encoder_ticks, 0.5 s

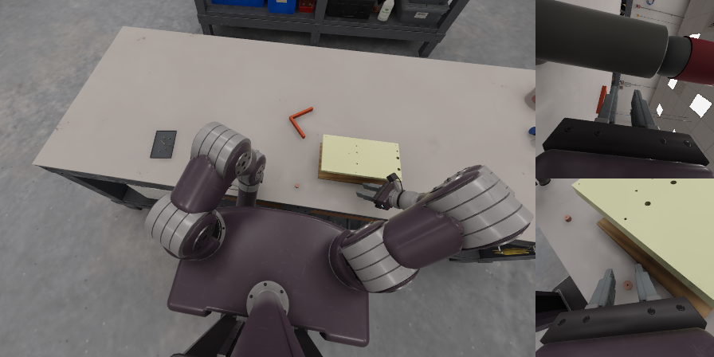R joints 51 45 70 51 61 50 17, 365 -321 46, 40 59 -70, 83 -56 0, 36. L joints -22 69 77 51 24 -107 -83, 434 130 84, 100 1 1, -1 -1 100, 26. Torso joints 782. Base. Camera 0 7 874, 39 6 -92, 16 -99 0
2630,2563,2843,2633,2747,2618,2241,36,1793,2838,2921,2631,2320,828,1101,26,782,0,0,2048

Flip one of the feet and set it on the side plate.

2643,2632,2822,2591,2740,2618,2231,36,1794,2838,2921,2631,2320,827,1101,26,782,0,0,2048
